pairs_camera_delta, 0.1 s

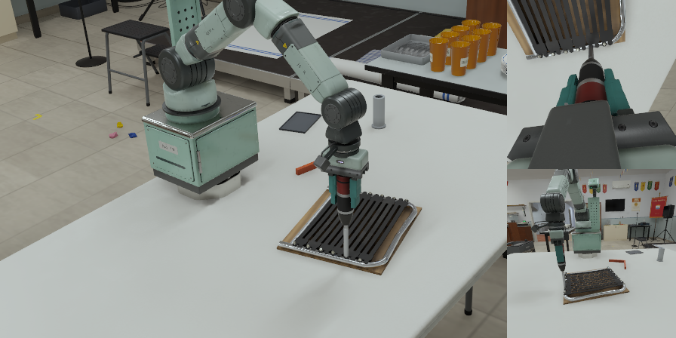R 207 68 1576, 8 88 47, 87 17 -46, 37. Camera 1006, -8 -88 -47

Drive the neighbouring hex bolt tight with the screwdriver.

position x=+1 y=+7 z=+4 grip=-37
